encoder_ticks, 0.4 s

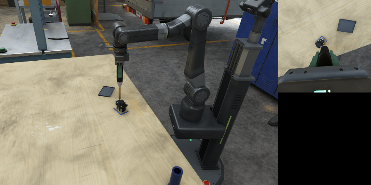R joints -12 19 76 0 86 -168, 512 31 980, -1 0 -100, 0 -100 0, 33. Torso joints 280. Base. Camera 494 1000 1488, -8 -84 -54, -100 5 6
1910,2265,2908,2050,3022,138,33,280,0,0,2048

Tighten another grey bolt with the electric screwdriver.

1909,2268,2916,2047,3012,139,0,280,0,0,2048
